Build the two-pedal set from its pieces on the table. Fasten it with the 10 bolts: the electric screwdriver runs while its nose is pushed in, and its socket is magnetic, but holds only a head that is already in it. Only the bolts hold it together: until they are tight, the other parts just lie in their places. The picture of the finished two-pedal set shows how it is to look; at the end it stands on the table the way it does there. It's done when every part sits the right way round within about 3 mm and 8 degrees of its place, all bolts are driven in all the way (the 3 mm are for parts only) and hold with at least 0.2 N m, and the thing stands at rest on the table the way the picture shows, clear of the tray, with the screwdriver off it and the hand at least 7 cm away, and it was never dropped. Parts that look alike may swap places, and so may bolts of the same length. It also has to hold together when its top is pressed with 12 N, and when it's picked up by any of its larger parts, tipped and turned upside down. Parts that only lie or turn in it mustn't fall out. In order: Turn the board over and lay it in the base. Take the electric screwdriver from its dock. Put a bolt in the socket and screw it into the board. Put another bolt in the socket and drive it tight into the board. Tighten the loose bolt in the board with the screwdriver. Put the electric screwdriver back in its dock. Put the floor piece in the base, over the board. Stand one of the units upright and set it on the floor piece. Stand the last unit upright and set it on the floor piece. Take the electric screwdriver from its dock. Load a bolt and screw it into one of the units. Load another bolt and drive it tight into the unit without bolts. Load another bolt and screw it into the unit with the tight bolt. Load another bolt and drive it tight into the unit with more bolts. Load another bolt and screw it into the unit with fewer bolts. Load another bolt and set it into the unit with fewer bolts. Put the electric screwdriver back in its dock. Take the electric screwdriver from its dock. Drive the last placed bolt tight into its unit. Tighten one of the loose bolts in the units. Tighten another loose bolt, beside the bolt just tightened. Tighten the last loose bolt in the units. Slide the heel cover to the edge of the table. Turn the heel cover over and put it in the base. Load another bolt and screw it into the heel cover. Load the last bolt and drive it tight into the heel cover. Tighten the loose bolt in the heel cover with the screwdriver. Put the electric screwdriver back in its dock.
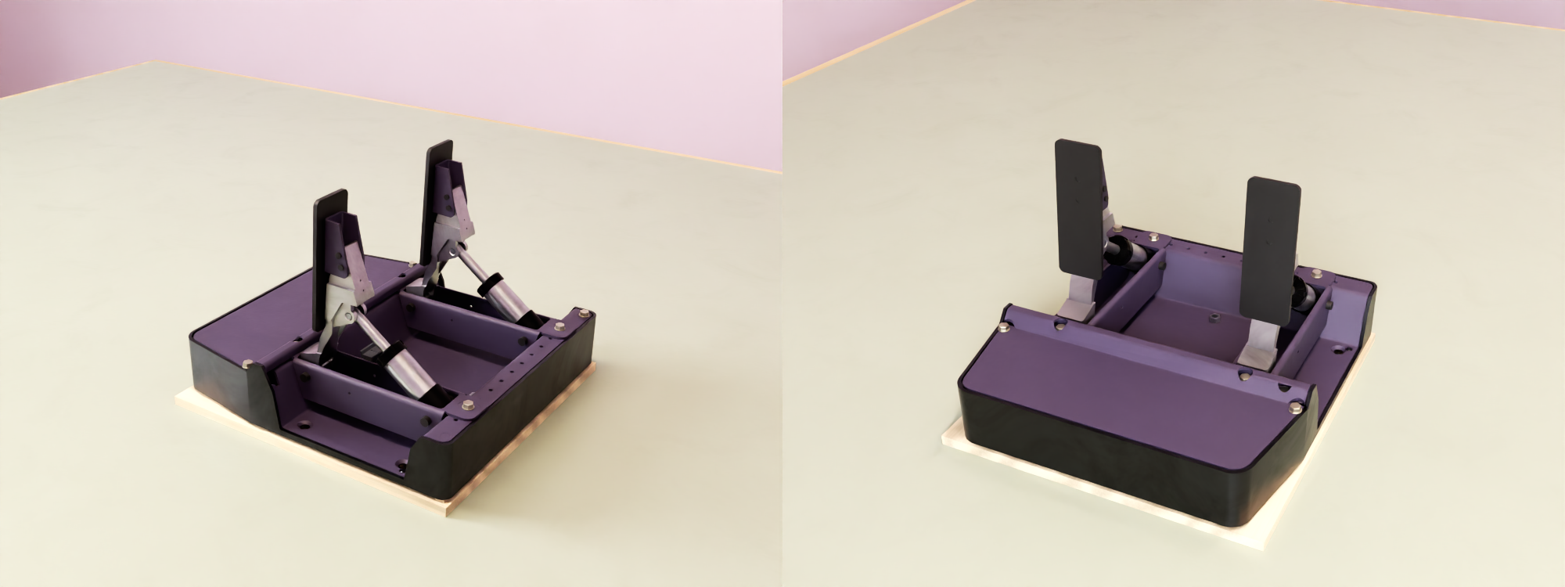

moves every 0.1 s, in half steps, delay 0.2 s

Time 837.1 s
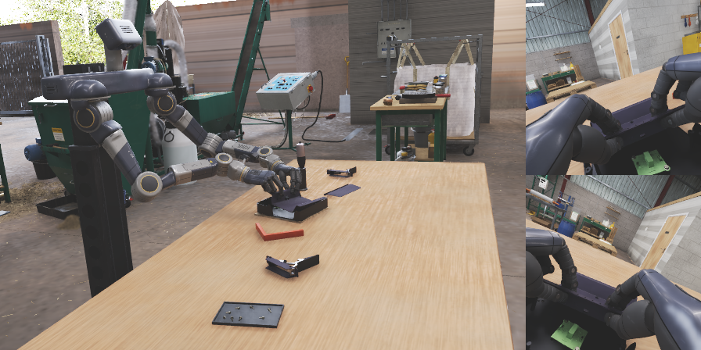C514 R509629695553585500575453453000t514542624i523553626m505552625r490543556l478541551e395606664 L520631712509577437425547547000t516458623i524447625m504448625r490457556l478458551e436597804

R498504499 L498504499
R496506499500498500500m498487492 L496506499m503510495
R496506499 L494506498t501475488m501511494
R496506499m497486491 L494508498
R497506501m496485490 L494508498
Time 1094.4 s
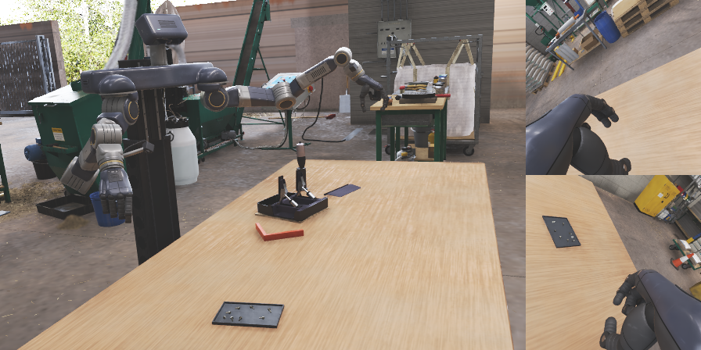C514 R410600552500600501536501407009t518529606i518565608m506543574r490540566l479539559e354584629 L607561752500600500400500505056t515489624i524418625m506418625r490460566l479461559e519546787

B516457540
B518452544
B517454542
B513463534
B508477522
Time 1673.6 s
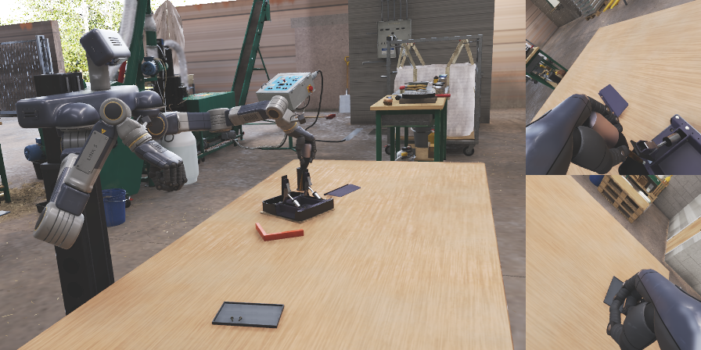C514 R439583554499600500597501477000t516544606i519550607m506543571r490541563l479539558e374593532 L535601714499600499420499440021t518472625i524439625m506434627r490457556l479458551e453563748

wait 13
Lt500477492
hold
hold
hold
hold
Lm500513495
hold
hold
Lm499513495
hold
hold
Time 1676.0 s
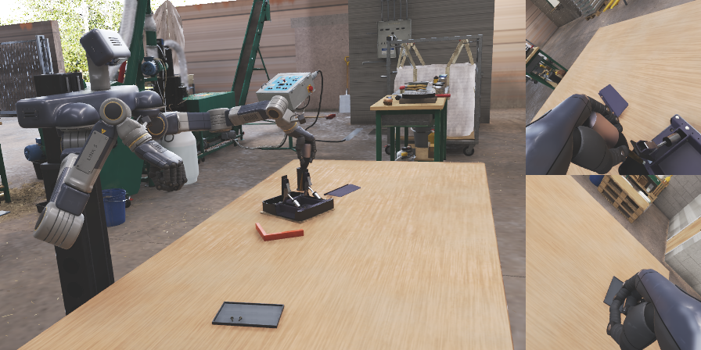C514 R439583554499600500597501477000t516544606i519550607m506543571r490541563l479539558e374593532 L535601714499600499420499440021t518472625i524439625m507434627r490457556l479458551e453563748

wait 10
Lt501477492
hold
hold
hold
Lt500477492
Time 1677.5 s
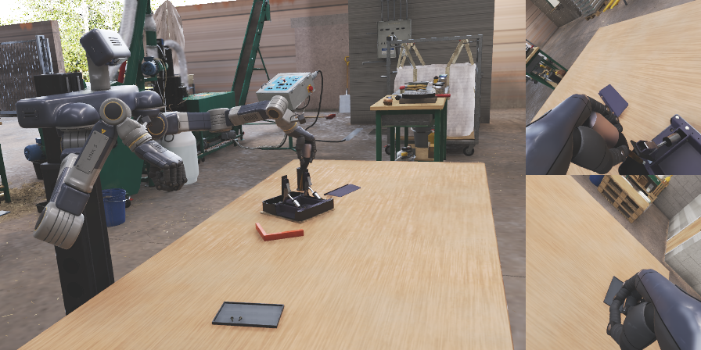C514 R439583554499600500597501477000t516544606i519550607m506543571r490541563l479539558e374593532 L535601714499600499420499440021t519472625i524439625m506434627r490457556l479458551e453563748

hold
hold
hold
hold
hold
hold
hold
hold
hold
hold
hold
hold
hold
Li498508497
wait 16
Lt499477492
hold
hold
hold
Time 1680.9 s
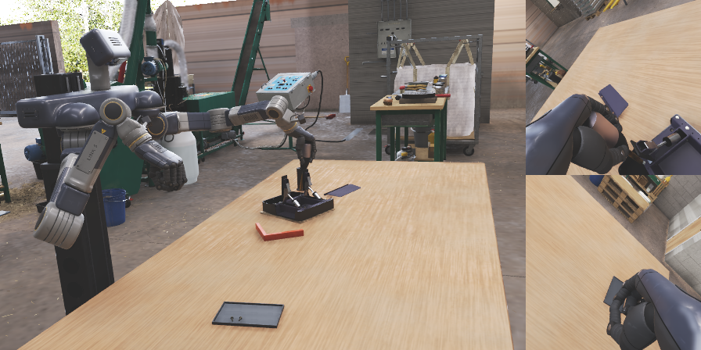C514 R439583554499600500597501477000t516544606i519550607m506543571r490541563l479539558e374593532 L535601714499600499420499440021t518472625i524439625m506434627r490457556l479458551e453563748

hold
hold
hold
hold
hold
hold
hold
hold
hold
hold
hold
hold
hold
hold
hold
hold
hold
hold
hold
hold
hold
hold
hold
Li499508498
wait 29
Lt500477492
hold
hold
hold
hold
hold
hold
hold
hold
hold
hold
hold
hold
hold
hold
hold
hold
hold
hold
hold
hold
hold
Lm499514495
hold
hold
hold
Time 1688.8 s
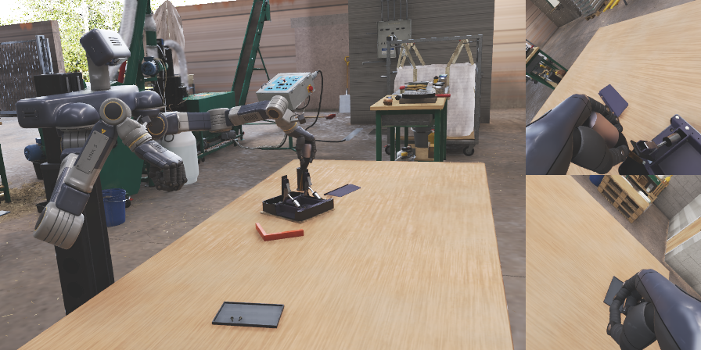C514 R439583554499600500597501477000t516544606i519550607m506543571r490541563l479539558e374593532 L535601714499600499420499440021t518472625i524439625m506434627r490457556l479458551e453563748

hold
hold
hold
hold
hold
hold
hold
hold
hold
Li498508497
hold
hold
hold
hold
hold
Lt499478493
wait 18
Lt498478493
hold
hold
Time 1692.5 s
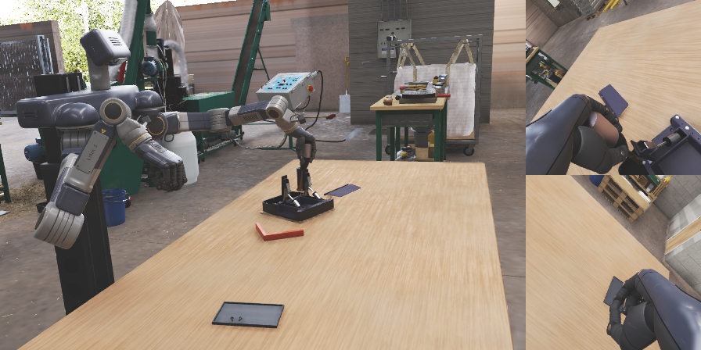C514 R439583554499600500597501477000t516544606i519550607m506543571r490541563l479539558e374593532 L535601714499600499420499440021t518472625i523439625m505434627r490457556l479458551e453563748

hold
hold
hold
hold
hold
hold
hold
hold
hold
hold
hold
hold
hold
hold
hold
hold
hold
hold
hold
Lt499477492
hold
hold
hold
Lt499478493
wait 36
Lm501514494
hold
hold
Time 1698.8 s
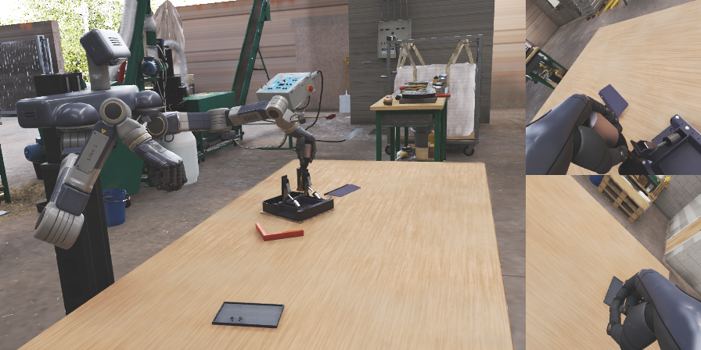C514 R439583554499600500597501477000t516544606i519550607m506543571r490541563l479539558e374593532 L535601714499600499420499440021t517472625i523439625m506434627r490457556l479458551e453563748

Lt500477493
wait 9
Lt501477492
hold
hold
hold
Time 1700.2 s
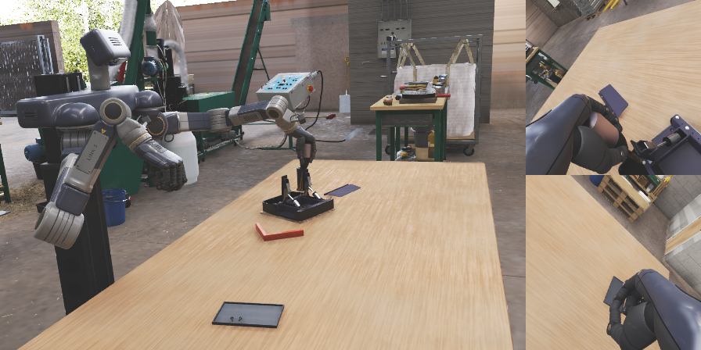C514 R439583554499600500597501477000t516544606i519550607m506543571r490541563l479539558e374593532 L535601714499600499420499440021t518472625i523439625m507434627r490457556l479458551e453563748

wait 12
Lm499514495
hold
Li499507498
hold
Lm499514494
hold
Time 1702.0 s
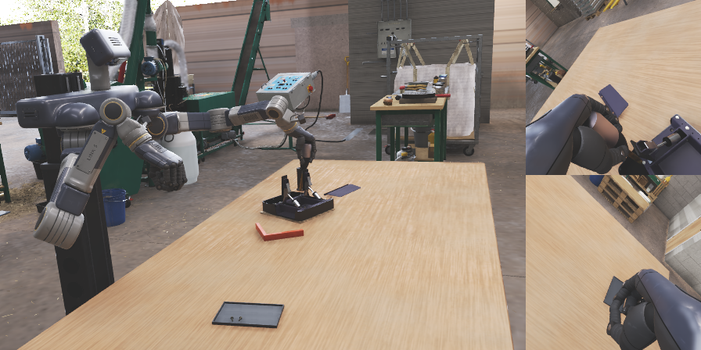C514 R439583554499600500597501477000t516544606i519550607m506543571r490541563l479539558e374593532 L535601714499600499420499440021t518472625i524439625m507434627r490457556l479458551e453563748

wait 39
Lt499478493
Li499508498
Le503492499
Re500496494 L496496501501500498500
L493494502501500496500m500513495
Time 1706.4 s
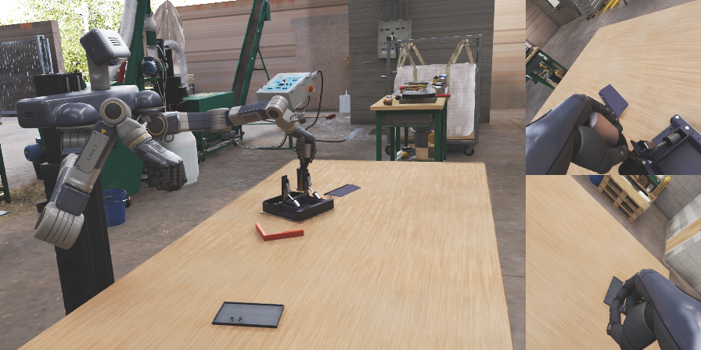C514 R439583554499600500597501477000t516544606i519550607m506543571r490541563l479539558e374593532 L535601714499600499420499440021t518472625i524439625m506434627r490457556l479458551e453563748

L489492502500500494500i498507497
L486494504498500493500
L484494503498500493500
L487494502501500492500
L487494502501500492500
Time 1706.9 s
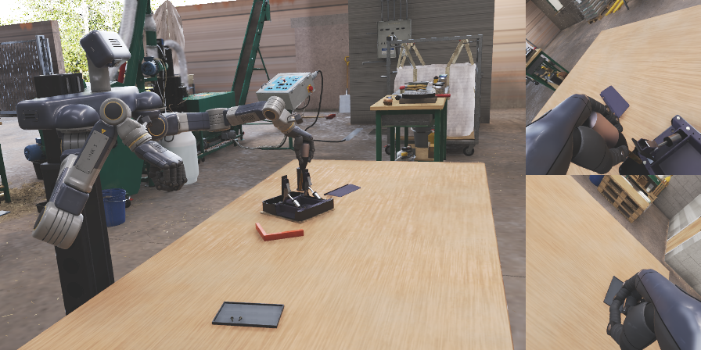C514 R439583554499600500597501477000t516544606i519550607m506543571r490541563l479539558e374592531 L533601715504600499420502440021t518472625i524439625m506434627r490457556l479458551e450563751

L486494504499500491500
L488492504499500491500
L488492504500500494500
L486492504500500494500
L487492502499500491500
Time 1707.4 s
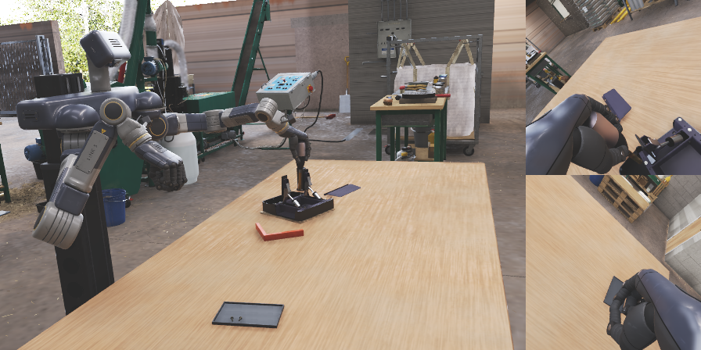C514 R439583554499600500597501477000t516544606i519550607m506543571r490541563l479539558e374592531 L531600715512599499420509440021t518472625i524439625m506434627r490457556l479458551e446565755

L489486502
L490480503501500496500
L492472504501500498500e499484504
L495466502
L495464502
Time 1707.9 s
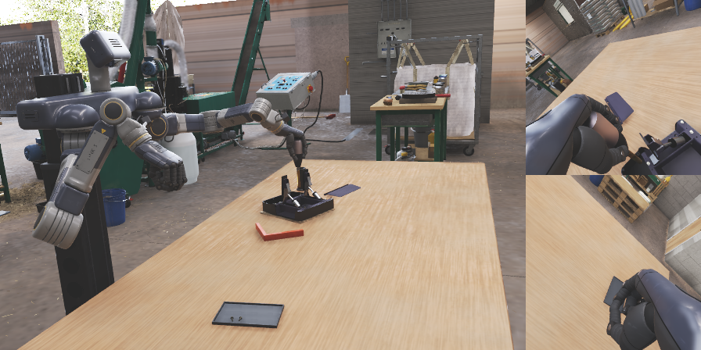C514 R439583554499600500597501477000t516544606i519550607m506543571r490541563l479539558e374592531 L529597716517599499421513440021t518472625i524439625m506434627r490457556l479458551e444565757

L496466501
L495468502
L495466502
L495466502e500478500
L495466502
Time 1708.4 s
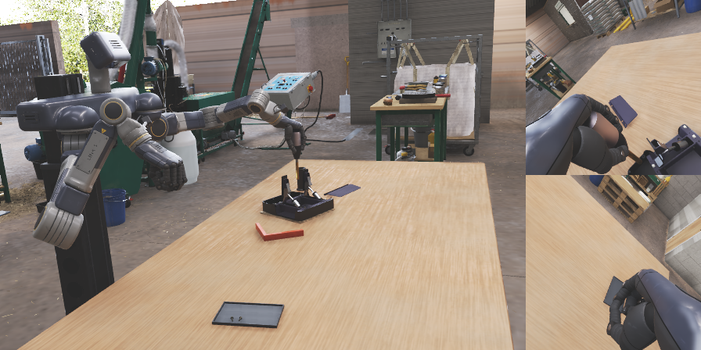C514 R439583554499600500597501477000t516544606i519550607m506543571r490541563l479539558e375592531 L528589717517599499421513440021t518472625i524439625m506434627r490457556l479458551e444561757

L495464502
L495464502
L497464508
L497468514
L497476520500502500500
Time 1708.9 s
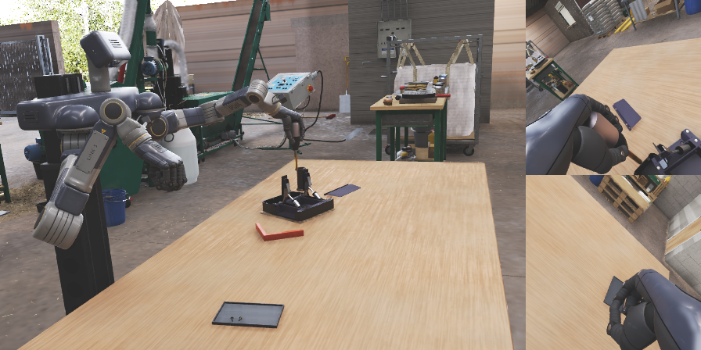C514 R439583554499600500597501477000t516544606i519550607m506543571r490541563l479539558e374593531 L527580717517599499421513440021t518472625i524439625m506434627r490457556l479458551e444556757

L500484525e488492511
L503490533501502498500
L505494540500504500500
L505496546500504500500
L505496548
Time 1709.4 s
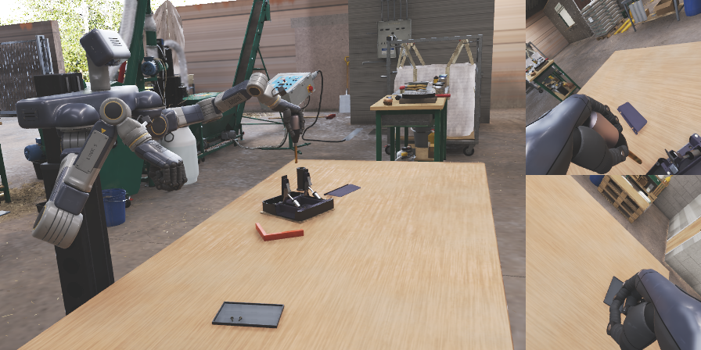C514 R439583554499600500597501477000t516544606i519550607m506543571r490541563l479539558e374592532 L528575725517599499420513441021t518472625i524439625m506434627r490457556l479458551e441554760

L505496548500502500500e480502514
L505494548500504500500
L505494548501504498500
L502496549501504498500
L503496547
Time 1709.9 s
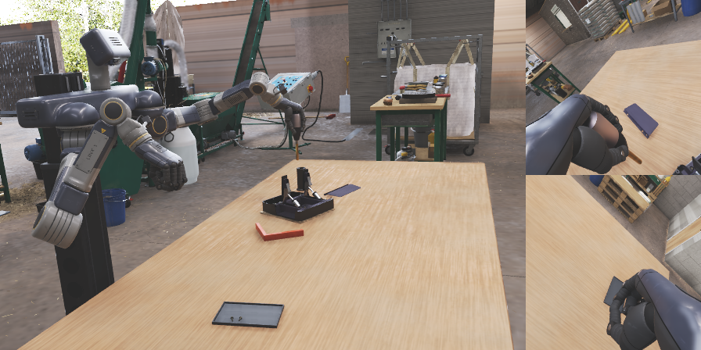C514 R439583554499600500597501477000t516544606i519550607m506543571r490541563l479539558e374592532 L530575736517599498418512444020t518472625i524439625m506434627r490457556l479458551e437555763

L503496547500502500500e487500508
L503496546500504500500
L503496547
L505496548501504498500t500477493
L506496549
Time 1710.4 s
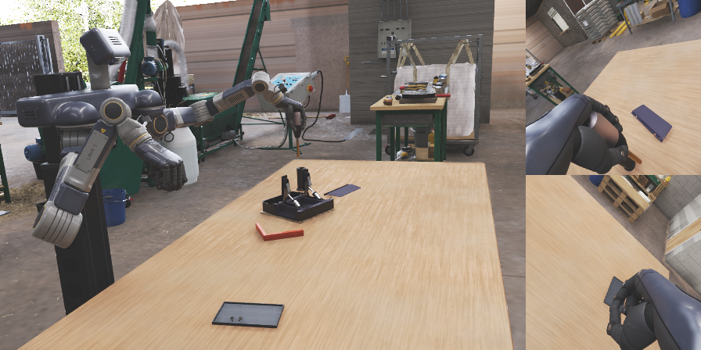C514 R439583554499600500597501477000t516544606i519550607m506543571r490541563l479539558e374592532 L531575750517599497416513446020t518472625i524439625m506434627r490457556l479458551e432557766

L506496549500502500500
L505494546500504500500t500477492e497494501
Re506500494 L505494546
L505494546501502498500e500498500
L505498540500502500500
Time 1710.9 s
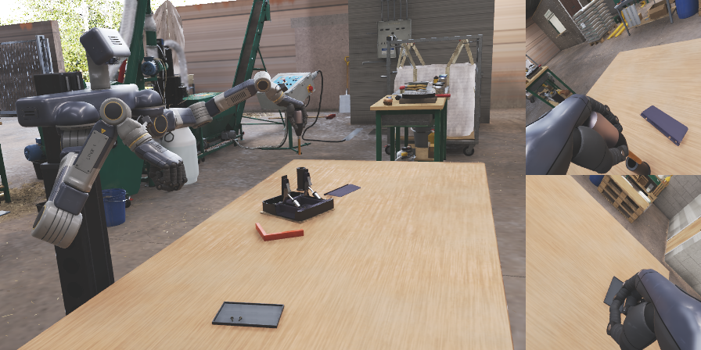C514 R439583554499600500597501476000t516544606i519550607m506543571r490541563l479539558e373592532 L534575764517599497415513450020t518472625i524439625m506434627r490457556l479458551e430558767

L503496535503504499500
L500508525m500514495
L499514516
L498520506500500500500
L497522501
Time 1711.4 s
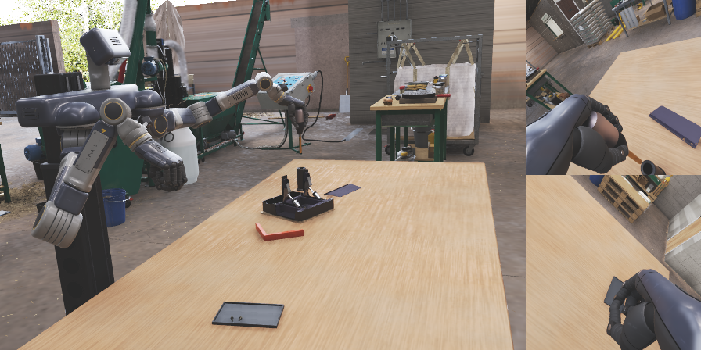C514 R439583554499600500597501477000t516544606i519550607m506543571r490541563l479539558e374592532 L535576774517599497413513452020t518472625i524439625m506434627r490457556l479458551e430558767

L496516499
L496510499
L496502499
hold
hold
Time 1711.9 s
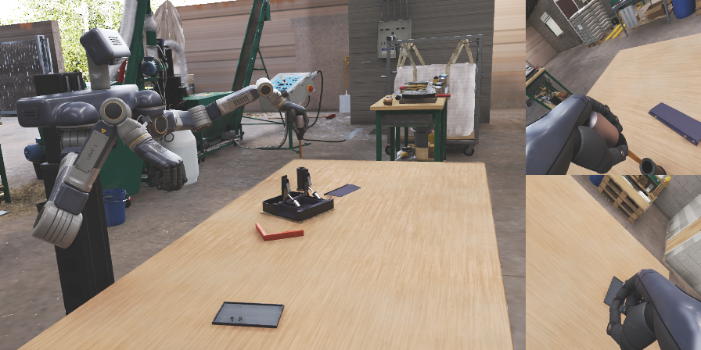C514 R439583554499600500597501477000t516544606i519550607m506543571r490541563l479539558e374592532 L535582775517599497413513452020t518472625i524439625m506434627r490457556l479458551e430562767

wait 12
Lm499514494
hold
hold
hold
hold
hold
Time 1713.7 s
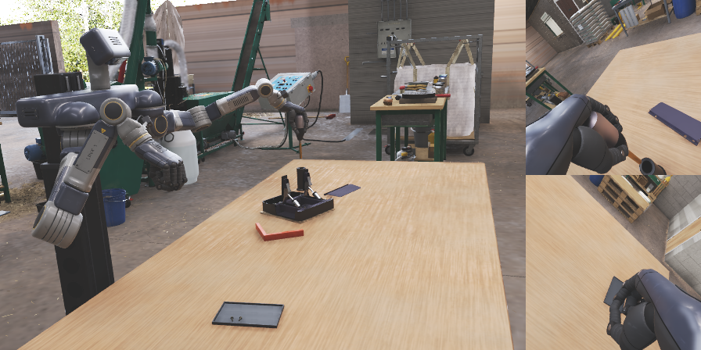C514 R439583554499600500597501477000t516544606i519550607m506543571r490541563l479539558e374592532 L535582775517599497413513452020t518472625i524439625m506434627r490457556l479458551e429562767

hold
hold
hold
hold
hold
hold
hold
hold
Li499507498
hold
hold
hold
hold
hold
hold
hold
hold
hold
hold
Lm500514495
hold
hold
hold
hold
hold
hold
hold
hold
hold
hold
hold
hold
hold
hold
hold
hold
hold
hold
hold
hold
hold
hold
hold
Lt499478493
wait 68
Li498508497
hold
hold
Lt499478492
hold
hold
Li499507498
hold
hold
hold
hold
hold
hold
hold
hold
hold
hold
hold
Lt500478493
hold
hold
hold
hold
hold
hold
hold
hold
hold
hold
Lm500514494
hold
hold
hold
hold
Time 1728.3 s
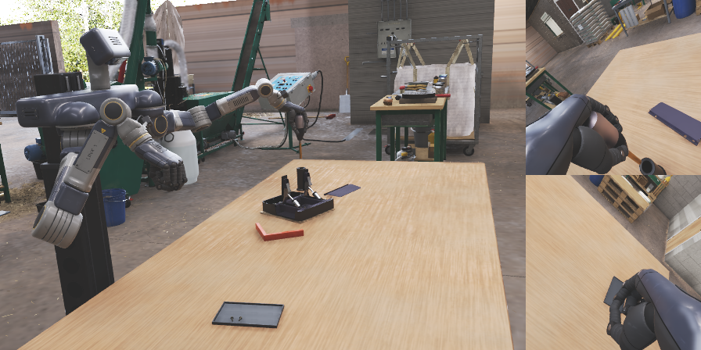C514 R439583554499600500597501477000t516544606i519550607m506543571r490541563l479539558e374592532 L535582775517599497413513452020t518472625i524439625m506434627r490457556l479458551e429562767

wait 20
L498498499
L498504499
L496510499498500499500
L494516498
L494522498498500499500
L496526499
L498532499
